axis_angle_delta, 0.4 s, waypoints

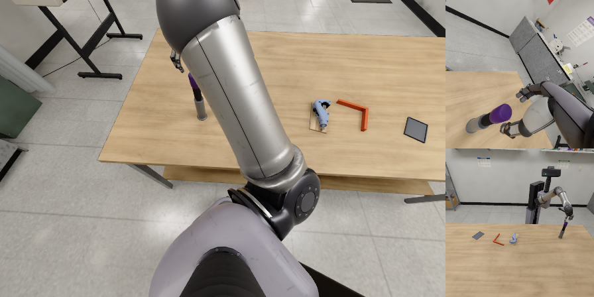R 498 -247 255, -6 2 -100, 27 96 0, 54, tips 12 5 105, 20 72 105, 5 73 105, -8 34 56. Base. Head -40 64. Camera 98 -41 560, 34 -28 -90, -64 -77 0

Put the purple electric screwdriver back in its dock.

done
